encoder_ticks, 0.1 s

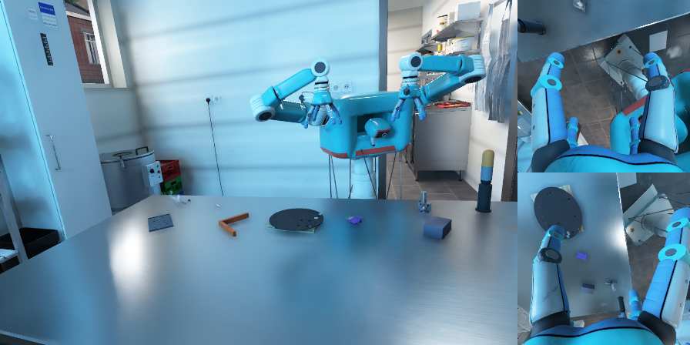R joints 64 89 -21 125 -60 114 151, 305 -355 351, 0 0 -100, 0 100 0, 126, tips 0 -73 123, 96 0 108, 0 72 123, -96 0 109. L joints 110 33 -64 103 -66 97 6, 333 14 341, 0 0 -100, 0 -100 0, 126, tips 0 73 123, 73 0 123, 0 -73 123, -73 0 123. Torso joints 406. Base. Camera 1454 -850 483, -95 18 -24, 20 97 -9
2774,3061,1808,3468,1362,3346,3761,126,0,-73,123,96,0,108,0,72,123,-96,0,109,3299,2429,1315,3217,1292,3156,2118,126,0,73,123,73,0,123,0,-73,123,-73,0,123,406,0,0,2048

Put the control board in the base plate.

2771,3059,1808,3467,1358,3346,3754,126,0,-72,124,96,0,109,0,71,124,-96,0,109,3299,2429,1315,3217,1292,3156,2118,126,0,73,123,73,0,123,0,-73,123,-73,0,123,406,0,0,2048
